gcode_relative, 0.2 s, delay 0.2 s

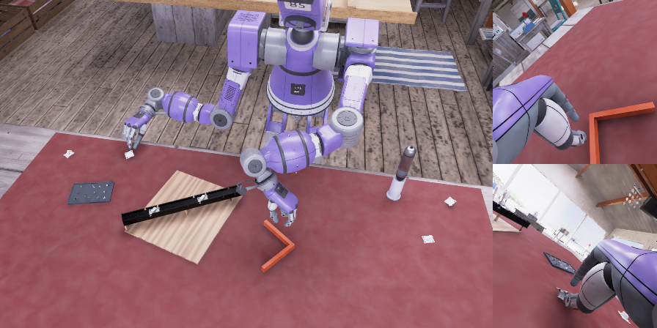R 267 -605 38, 59 -16 -79, 76 -21 61, 7, tips 15 31 125, 16 62 125, 6 43 74, -10 40 66. L 563 21 97, 0 0 -100, -24 -97 0, 9, tips 15 -30 125, 15 -64 126, 7 -44 74, -10 -40 66. Base. Camera 1324 77 1082, -70 -15 -70, -21 98 -1

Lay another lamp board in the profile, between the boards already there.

T1 G91 G1 X2.9 Y-1.1 Z-2.3 A0.0 B0.0 C0.0 S6.8
T2 G91 G1 X0.0 Y0.0 Z0.0 A0.0 B0.0 C0.0 S8.8
